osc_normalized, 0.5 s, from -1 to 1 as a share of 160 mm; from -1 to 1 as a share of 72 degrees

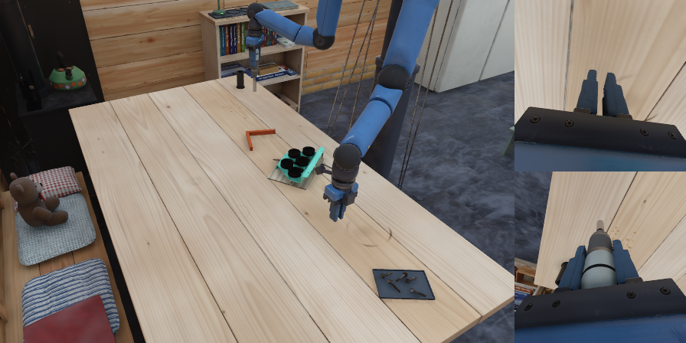R 279 -482 228, 1 0 -100, 82 57 1, 36. L 462 396 56, 1 0 -100, -100 -5 -1, 13. Base. Camera 1119 1057 891, -39 -70 -60, -88 48 1

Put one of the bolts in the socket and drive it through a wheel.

[0.000, 0.000, 0.000, 0.000, 0.000, 0.000, 1.00, 0.000, 0.000, 0.000, 0.000, 0.000, 0.000, 0.72, -0.007, 0.815, 0.000]
